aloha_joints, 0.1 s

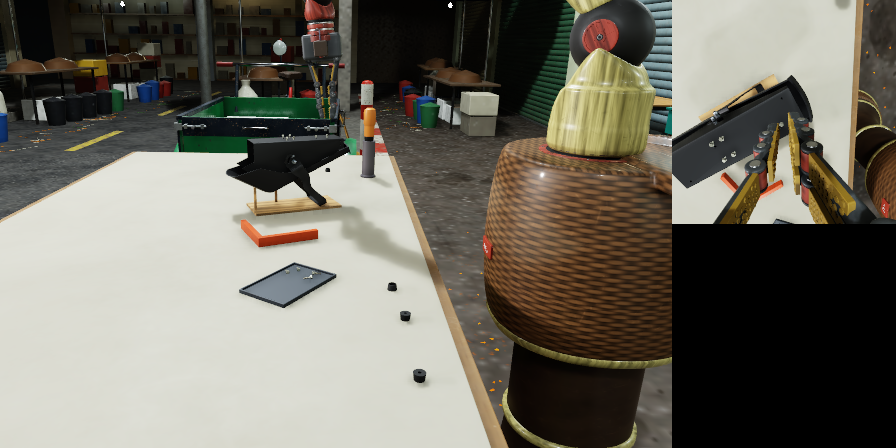R joints 39 28 20 79 -2 58 -125, 520 -405 238, -9 3 -100, -99 5 9, 11. Torso joints 242. Base. Camera 467 975 400, 2 -95 -31, -100 -2 1
[0.683, 0.489, 0.348, 1.372, -0.033, 1.014, -2.186, 0.08, 0.242, 0.000, 0.000, 0.000]

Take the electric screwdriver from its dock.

[0.685, 0.492, 0.348, 1.368, -0.032, 1.016, -2.188, 0.08, 0.242, 0.000, -0.022, 0.000]
